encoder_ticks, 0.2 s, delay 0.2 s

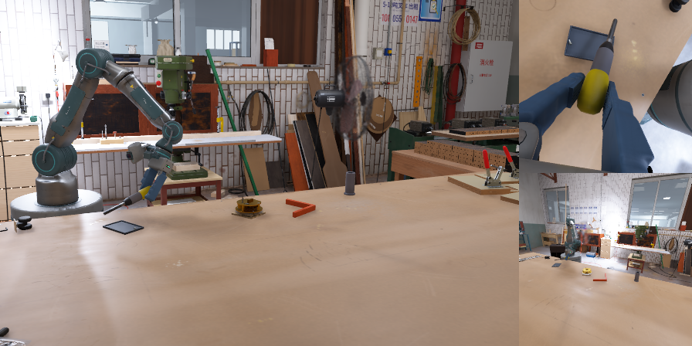R joints -53 23 113 -30 66 -42, 372 263 79, 19 -50 -84, -93 -38 1, 34. Torso joints 5. Base. Camera 2053 -68 534, -89 41 -22, 42 91 1
1448,2309,3330,1711,2803,1572,34,5,0,0,2048

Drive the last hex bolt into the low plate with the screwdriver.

1385,2267,3430,1585,2664,1460,0,5,0,0,2048
